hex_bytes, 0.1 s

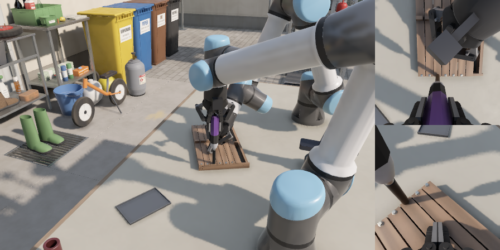R 84 642 1030, -43 78 -47, -74 -1 67, 0. L 84 506 956, 0 100 3, 100 -1 7, 28. Camera 1454, -1 47 88, 100 2 0

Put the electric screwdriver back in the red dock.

800800800800800800FFF800800800800800800C90
